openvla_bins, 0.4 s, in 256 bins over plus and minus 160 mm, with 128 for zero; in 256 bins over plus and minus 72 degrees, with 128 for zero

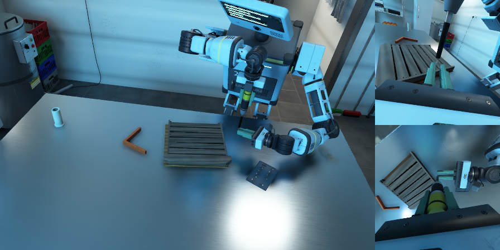R 252 -101 1200, -7 78 63, 93 28 -24, 32. L 251 31 1305, -84 -27 47, 54 -50 68, 11. Base. Camera 937, 7 -78 -63

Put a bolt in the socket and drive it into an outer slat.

93 170 113 128 128 128 34 140 134 121 124 128 130 26 128 128 128
